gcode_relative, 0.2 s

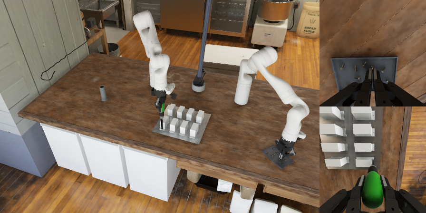R 536 -98 195, -1 0 -100, 100 -2 -1, 34. L 524 615 29, 0 0 -100, 66 75 0, 1. Camera 1689 368 1190, -72 -30 -62, -36 93 -3

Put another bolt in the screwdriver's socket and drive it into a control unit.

T1 G91 G1 X0.2 Y0.1 Z22.0 A0.0 B0.0 C0.0 S24.5
T2 G91 G1 X-4.2 Y-10.5 Z18.5 A-0.4 B-0.3 C-1.5 S0.0
